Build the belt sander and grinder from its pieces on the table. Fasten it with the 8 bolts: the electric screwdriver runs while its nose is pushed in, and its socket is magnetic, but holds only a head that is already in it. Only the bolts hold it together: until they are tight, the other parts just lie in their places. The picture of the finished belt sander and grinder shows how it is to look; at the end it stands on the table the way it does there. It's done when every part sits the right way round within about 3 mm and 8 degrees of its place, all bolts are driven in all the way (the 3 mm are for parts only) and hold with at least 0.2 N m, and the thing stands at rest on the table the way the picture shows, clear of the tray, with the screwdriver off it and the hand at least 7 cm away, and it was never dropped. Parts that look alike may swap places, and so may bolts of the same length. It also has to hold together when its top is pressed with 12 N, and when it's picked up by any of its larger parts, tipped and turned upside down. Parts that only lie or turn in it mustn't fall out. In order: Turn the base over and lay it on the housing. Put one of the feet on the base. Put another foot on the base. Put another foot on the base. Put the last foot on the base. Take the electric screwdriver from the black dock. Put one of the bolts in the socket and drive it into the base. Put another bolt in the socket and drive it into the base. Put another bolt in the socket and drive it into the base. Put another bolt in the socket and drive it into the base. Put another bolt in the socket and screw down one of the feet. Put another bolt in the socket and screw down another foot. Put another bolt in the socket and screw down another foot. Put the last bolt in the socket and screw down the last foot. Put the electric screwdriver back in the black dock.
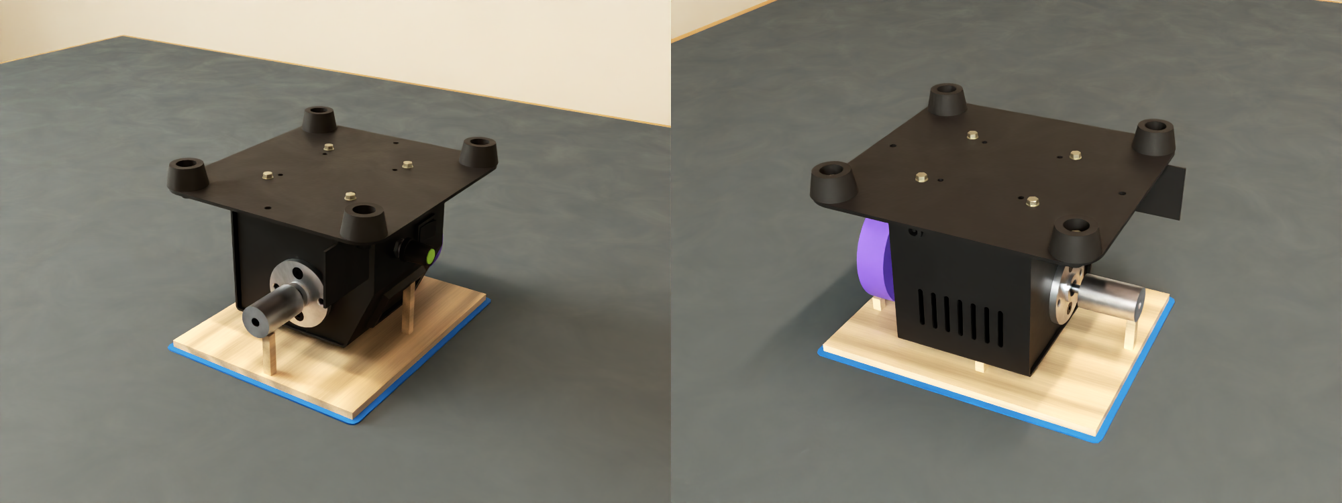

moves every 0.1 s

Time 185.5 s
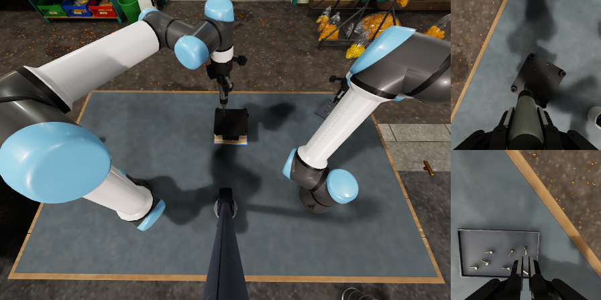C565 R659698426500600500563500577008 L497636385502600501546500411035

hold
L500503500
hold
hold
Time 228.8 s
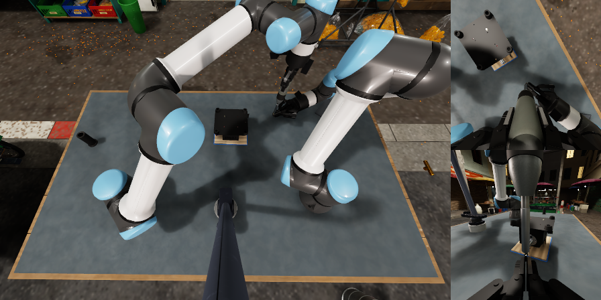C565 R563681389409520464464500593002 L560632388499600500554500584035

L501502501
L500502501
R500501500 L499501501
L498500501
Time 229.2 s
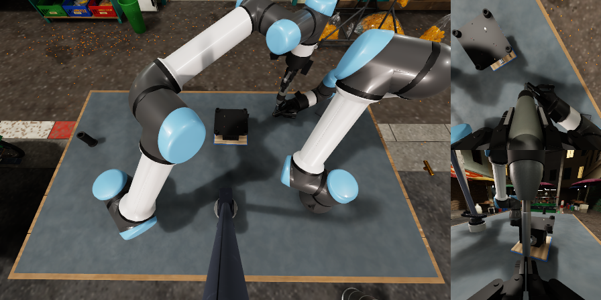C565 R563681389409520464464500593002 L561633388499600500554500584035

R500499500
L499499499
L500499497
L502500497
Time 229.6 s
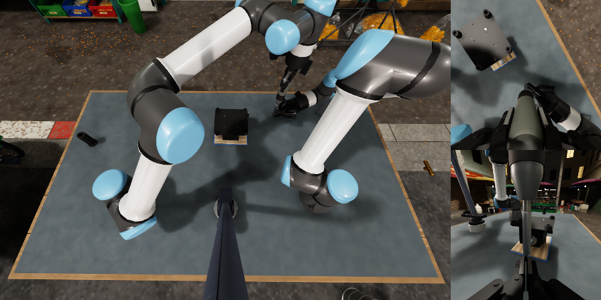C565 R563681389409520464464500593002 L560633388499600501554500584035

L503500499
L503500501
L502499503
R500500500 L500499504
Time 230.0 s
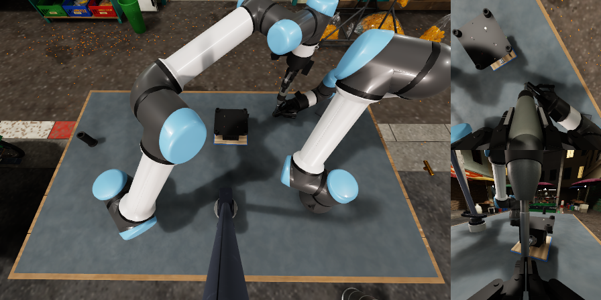C565 R563681389409520464464500593002 L561633388499600500554500584035

L498499503
L497499501
L498499498
L499499497
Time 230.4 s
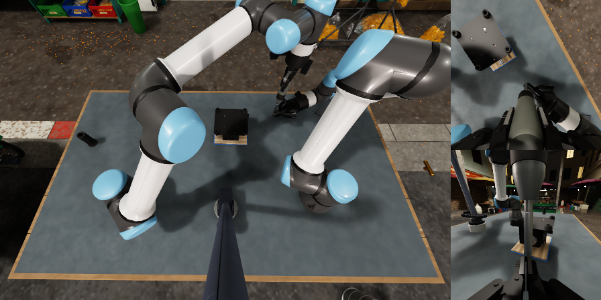C565 R563681389409520464464500593002 L560633388499600500554500584035

L500499497
hold
L501499500
L502499500500507500500
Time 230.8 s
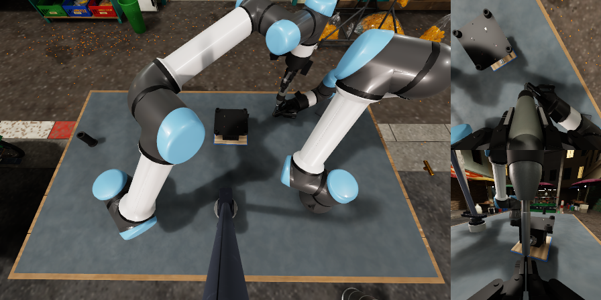C565 R563681389409520464464500593002 L560633388499600501554500584035

L501499499500525500500
L501499499500540500500
L500499499500545500500
L500500500500546500500
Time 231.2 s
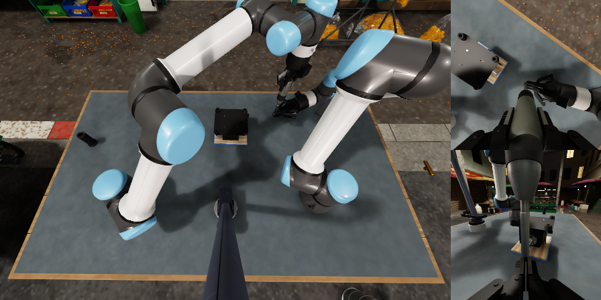C565 R563681389409520464464500593002 L561633387499600501588500547035

L500500500500546500500
L500500500500546500500
L499499500500547500500
L499499500500546500500
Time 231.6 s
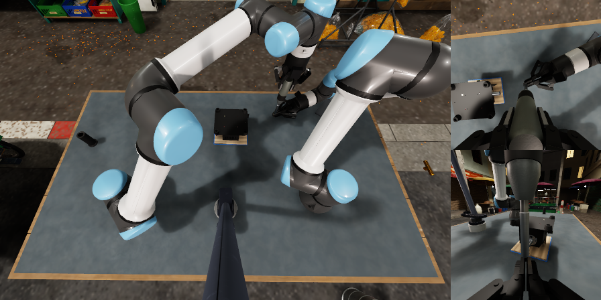C565 R563681389409520464464500593002 L561633387501600502598500480035

L499500500500546500500
L499500500500546500500
L499500501500547500500
L499500501500539500500
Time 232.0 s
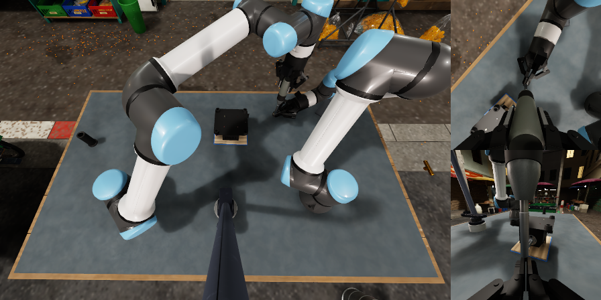C565 R563681389409520464464500593002 L561633387502600501569499427035

L500499501500521500500
hold
L500499500
hold
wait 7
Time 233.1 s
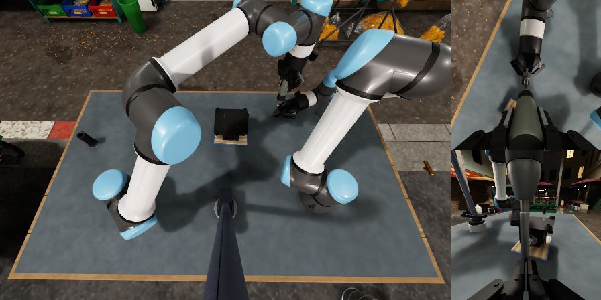C565 R563681389409520464464500593002 L560633388502600501547500411035

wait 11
L500498500
L500497500
hold
hold
hold
hold
hold
hold
hold
hold
hold
hold
L499498500
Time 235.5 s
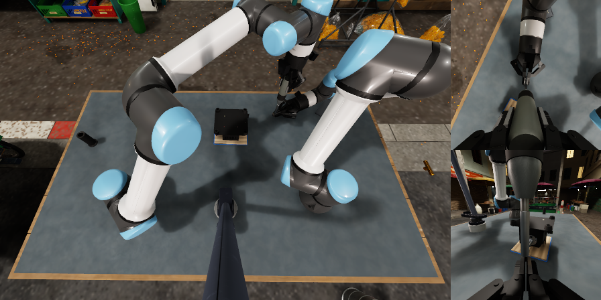C565 R563681389409520464464500593002 L560633388502600501547500411035

hold
L500497500
hold
hold
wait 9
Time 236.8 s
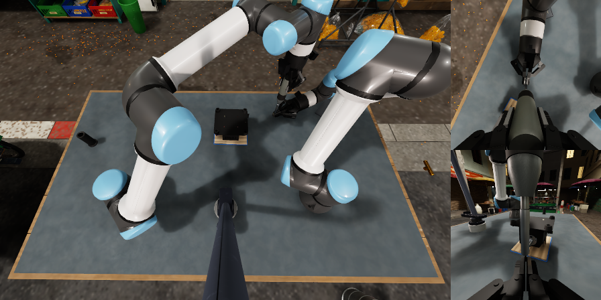C565 R563681389409520464464500593002 L560632388502600501547500411035

L500497500
R500500500501500499500 L500495500
R500500500502500497500
R501500500502500494500 L500498500500501500500
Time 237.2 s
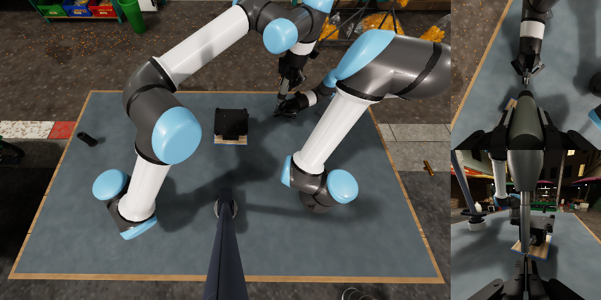C565 R563681389409524465464500593002 L560631388502600501546500411035

R501500500503500493500
R501499501503500493500
R501499501502500495500
hold
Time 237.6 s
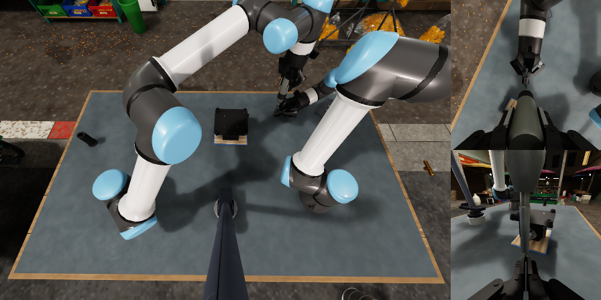C565 R563681389412532466464500593002 L560631388502600501546500411035

hold
hold
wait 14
L500502500
L500504500
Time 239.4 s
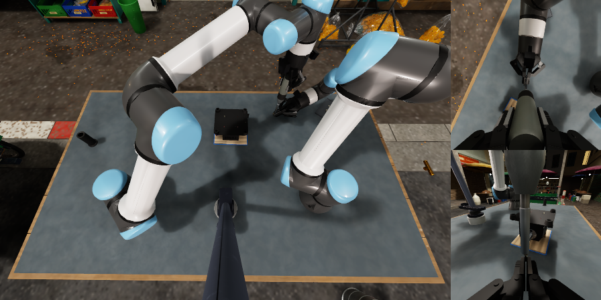C565 R563681389412532466464500593002 L560632388502600501546500411035

L500504500
L500502500
L499501499
hold
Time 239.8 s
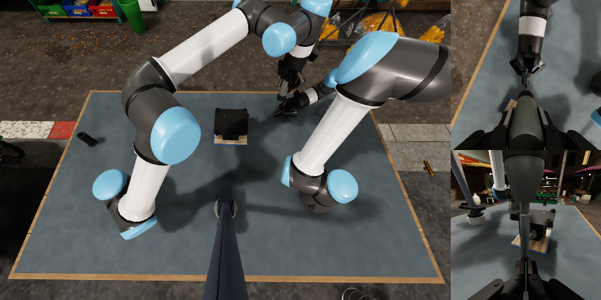C565 R563681389412532466464500593002 L560634387502600501546500411035

L501499499
L502499499
L502499500
L501499502
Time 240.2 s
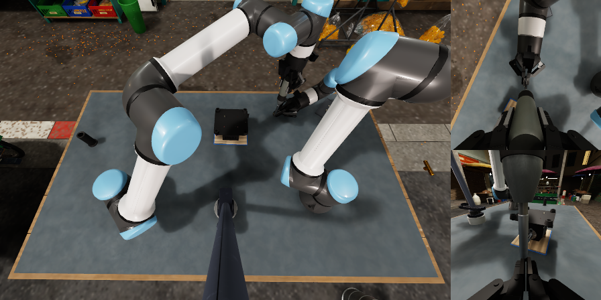C565 R563681389412532466464500593002 L561634387502600501546500411035

L499499503
L498499502
L497499500
L497499498
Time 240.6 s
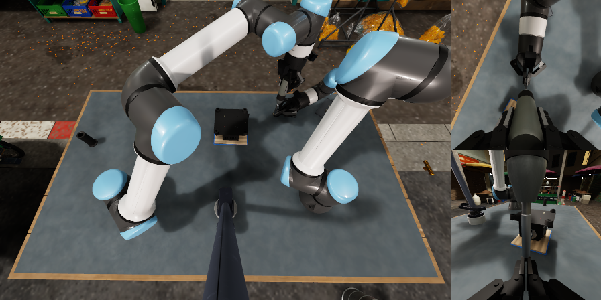C565 R563681389412532466464500593002 L560634388502600501546500411035

L498499497
L501499497
L503499499
L503499500
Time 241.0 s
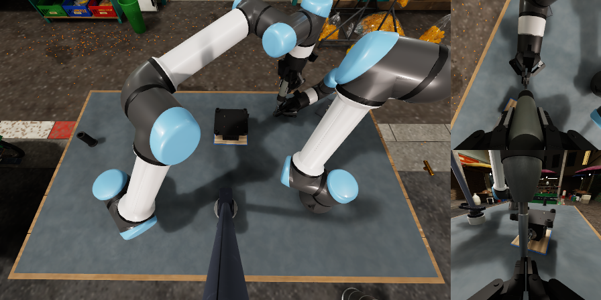C565 R563681389412532466464500593002 L560634387502600501546500411035

L502500501
L501500502
hold
L499500501500494500500
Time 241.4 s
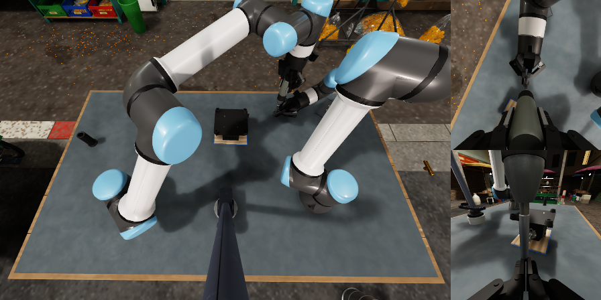C565 R563681389412532466464500593002 L561634388502600501546499411035

L499500501500477500500
L499499501500461500500
L499499501500455500500
R500500500 L500499500500454500500
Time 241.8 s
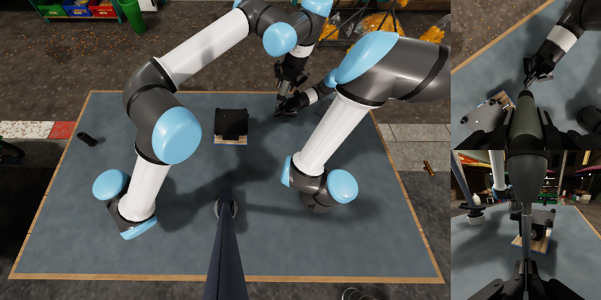C565 R563681389412532466464500593002 L560634388502600501587499451035

L501499500500453500500
L501499500500454500500
L501499501500454500500
L501499501500453500500
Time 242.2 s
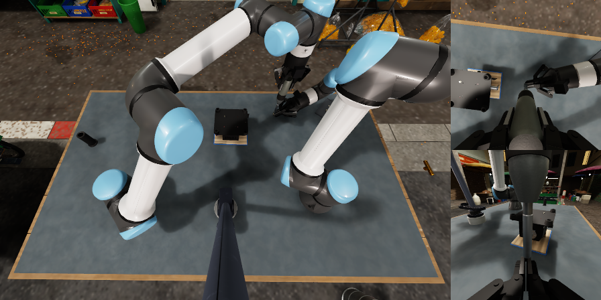C565 R563681389412532466464500593002 L561634388500600501598499519035

L501499500500454500500
L500499499500454500500
L500499500500455500500
L501499500500460500500
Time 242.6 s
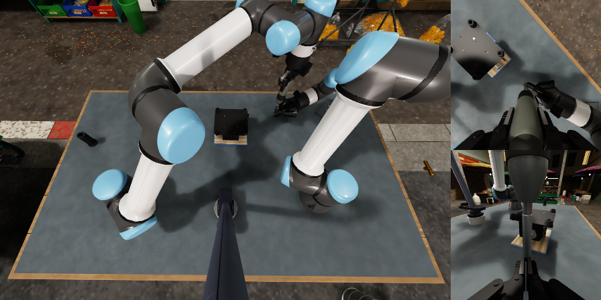C565 R563681389412532466464500593002 L561634388499600501570500571035

L501499500500477500500
hold
hold
L500499500500500500500
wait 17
L500498499
hold
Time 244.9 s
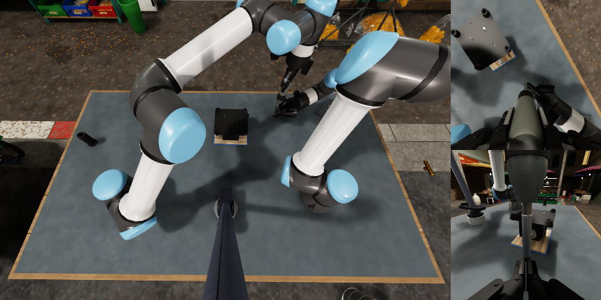C565 R563681389412532466464500593002 L561634388499600500554500584035

hold
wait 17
L499498500
hold
L500498500
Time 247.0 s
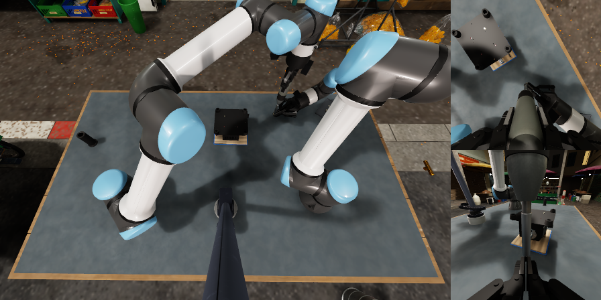C565 R563681389412532466464500593002 L561633388499600501554500584035

hold
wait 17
L500498500
L499493500
L499488500
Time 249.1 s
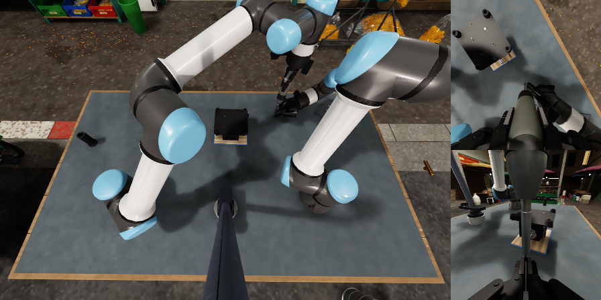C565 R563681389412532466464500593002 L561633388499600500554500584035

L499487500
L500490501
L500494501
hold
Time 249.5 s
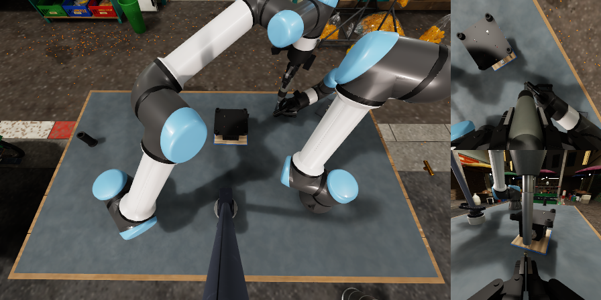C565 R563681389412532466464500593002 L561628388499600501554500584035

hold
hold
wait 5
R504499502
R510497504
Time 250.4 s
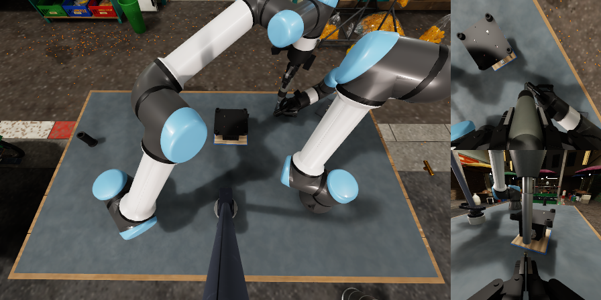C565 R564681390412532466464500593002 L561628388499600501554500584035

R520497507499501497500
R529500510498502493500
R534503512497504489500
R535507512497506486500
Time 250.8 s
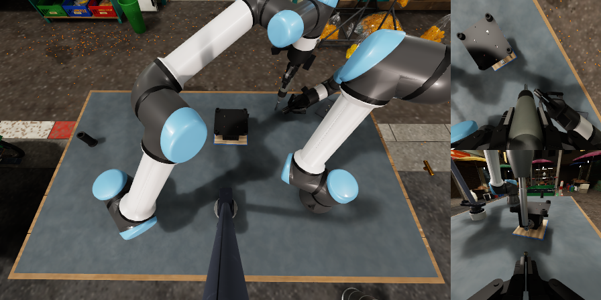C565 R575681393414539468467506594002 L561628388499600500554500584035

R534508513497507484500
R532508514496507483500
R533507513496506483500
R534507510497506484500
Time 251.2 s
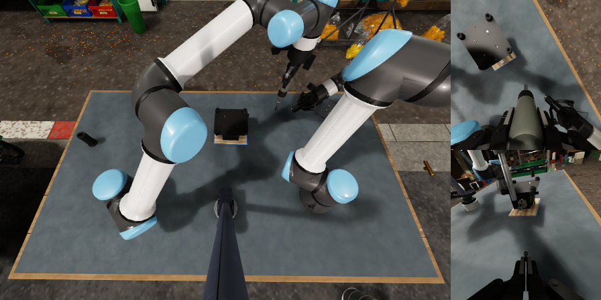C565 R590684399422557473480517596002 L561628388499600500554500584035

R534507510497507484500
R533506512496507483500
R534507514497507483500
R535508514498508483500
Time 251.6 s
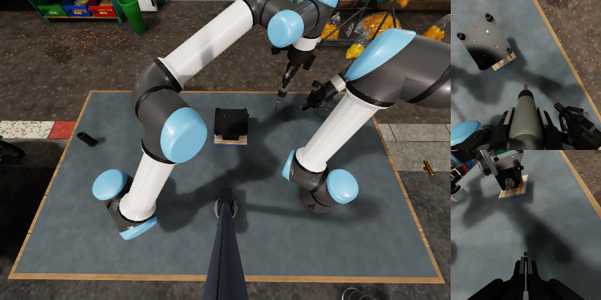C565 R607688405437574478497526597002 L561628388499600501554500584035

R535508514498509484500
R536507515498509484500
R535508515499509484500
R534508515500510484500
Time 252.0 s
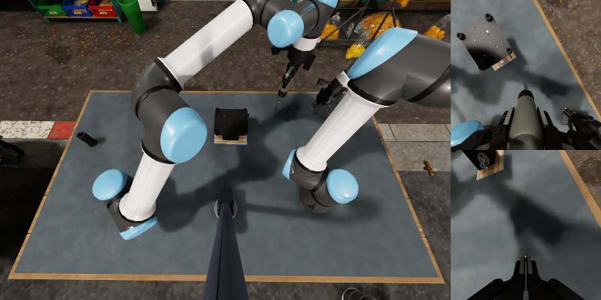C565 R622691411452586484516527595002 L561628388499600501554500584035

R534508514501511485500
R535507514502511485500
R535508513502511485500
R534508512502511485500
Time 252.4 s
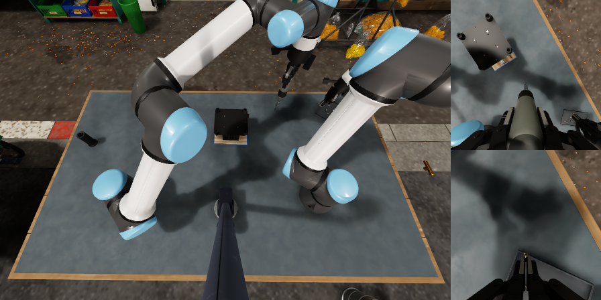C565 R637694417470595491537520591002 L561628388499600501554500584035

R534508511502511485500
R533508512502511485500
R532507512502511485500
R532506513502511486500
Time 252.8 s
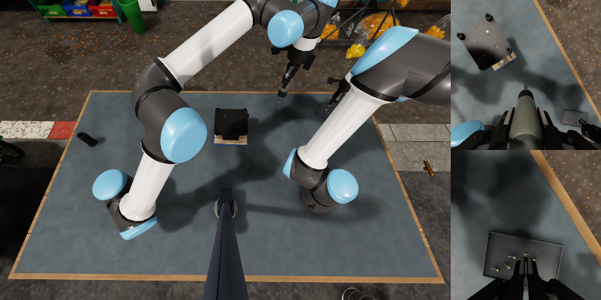C565 R650697421486599497552510585002 L561628388499600501554500584035

R527504511502509488500
R520504507501506491500
R511502504501503494500
hold
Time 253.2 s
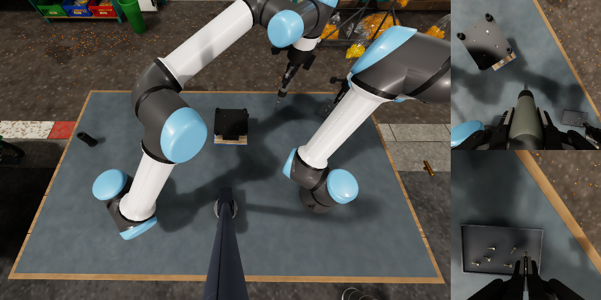C565 R659699425499600499561501579002 L561628388499600501554500584035

R500500500
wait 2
R500500500
R500501501
R501504501
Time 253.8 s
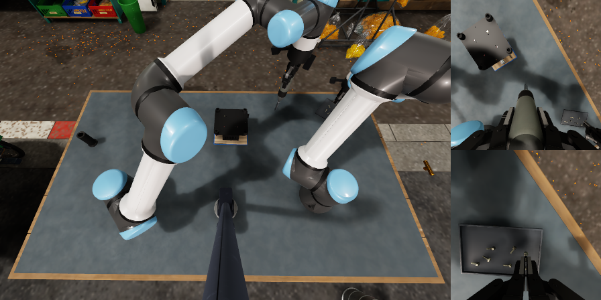C565 R659699425500600499561501579002 L561628388499600501554500584035

R501506501
R501506500
R500504500
R500504500
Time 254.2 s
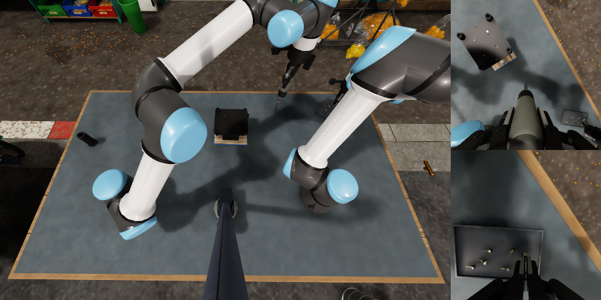C565 R659701425500600499561501579002 L561628388499600501554500584035

R500503501
R500503501
hold
R500502500
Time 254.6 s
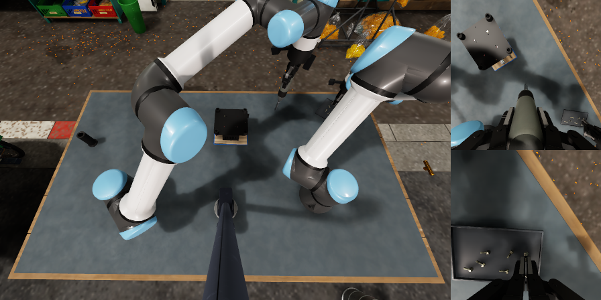C565 R659702425500600499561501579002 L561628388499600501554500584035

hold
R499501500
R499501500
R500501499
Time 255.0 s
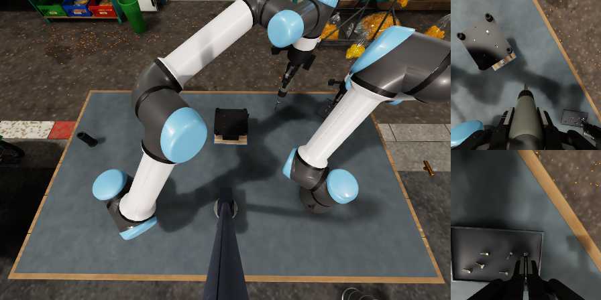C565 R659703425500600499561501579002 L561628388499600501554500584035

R500502499
hold
R500501500
R501501500
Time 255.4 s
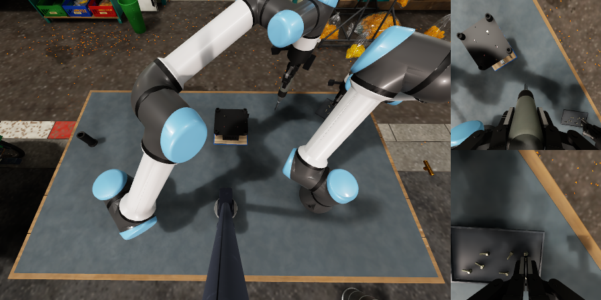C565 R659703425500600499561501579002 L561628388499600501554500584035

R501502500
hold
R500501501
R500500500
